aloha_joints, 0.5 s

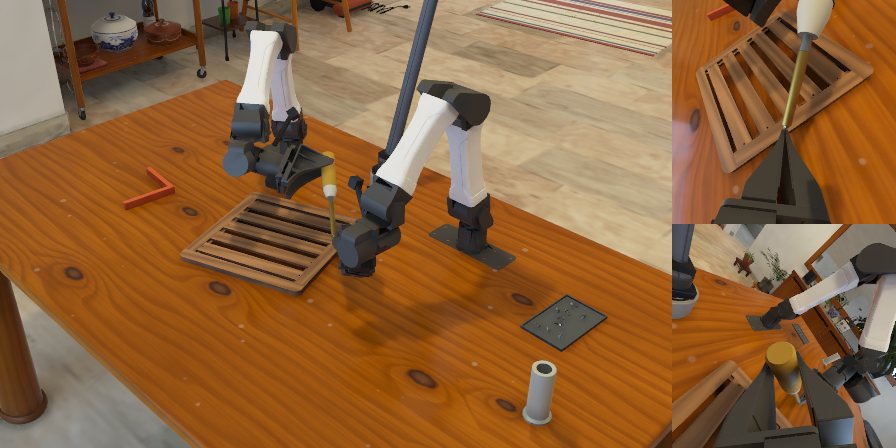R joints 34 16 114 31 12 50, 227 21 164, -49 85 -20, 35 40 85, 31. L joints 1 11 124 43 44 60, 328 148 69, 2 -72 -69, -85 36 -40, 1. Camera 1321 1198 1026, -58 -61 -54, -72 69 -2
[0.009, 0.188, 2.168, 0.748, 0.763, 1.042, 0.02, 0.591, 0.277, 1.992, 0.540, 0.218, 0.868, 0.42]

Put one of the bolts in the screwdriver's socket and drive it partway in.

[0.008, 0.187, 2.164, 0.764, 0.749, 1.041, 0.00, 0.593, 0.271, 1.999, 0.525, 0.218, 0.869, 0.28]
